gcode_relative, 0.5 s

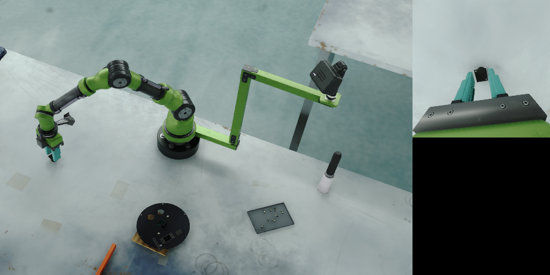R 282 -389 795, 0 0 -100, 34 94 0, 33. Camera 1297 494 2383, -64 -19 -75, -37 92 9

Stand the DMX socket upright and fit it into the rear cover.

G91 G1 X0.0 Y0.2 Z-2.3 A0.2 B-0.1 C0.0 S21.4
